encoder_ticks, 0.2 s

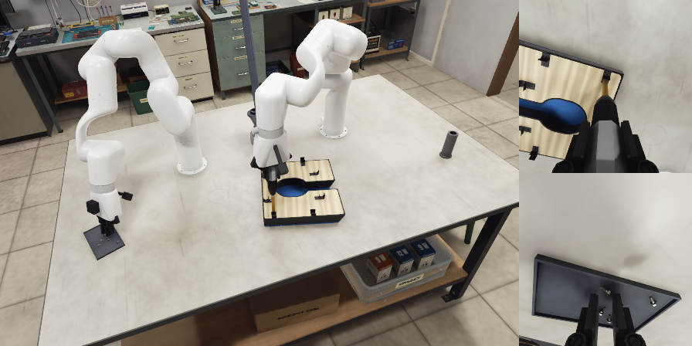R joints -107 16 46 147 -56 8 -140, 330 -666 39, 20 -22 -95, 75 66 1, 14. L joints 31 31 22 77 -10 75 53, 479 -118 225, -2 0 -100, 0 -100 0, 29. Camera 1276 -384 923, -74 21 -64, 32 95 -6
835,2231,2566,3719,1411,2137,450,14,2403,2402,2293,2924,1929,2897,2648,29

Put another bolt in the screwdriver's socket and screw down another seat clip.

854,2236,2543,3716,1388,2133,470,14,2401,2403,2293,2930,1931,2891,2647,1
